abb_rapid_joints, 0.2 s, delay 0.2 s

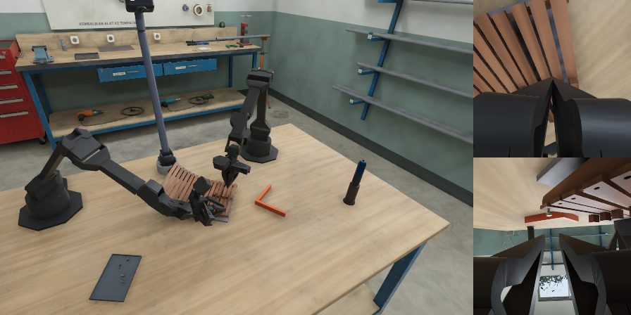R joints 45 43 78 89 40 -110, 417 75 74, 0 92 -39, -100 1 1, 14. L joints 50 7 114 3 44 -9, 314 152 72, 14 -23 -96, 85 53 0, 0. Camera 1048 -253 751, -72 43 -54, 49 87 4
T_ROB_R: MoveAbsJ [45.1,42.8,77.9,89.4,40.2,-110.3], vmax, fine, tool0;
T_ROB_R: g_MoveTo 14.2;
T_ROB_L: MoveAbsJ [50.4,6.5,113.7,2.8,44.3,-9.4], vmax, fine, tool0;
T_ROB_L: g_MoveTo 0.0;

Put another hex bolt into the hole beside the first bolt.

T_ROB_R: MoveAbsJ [42.6,34.4,85.4,73.6,38.6,-108.5], vmax, fine, tool0;
T_ROB_R: g_MoveTo 15.1;
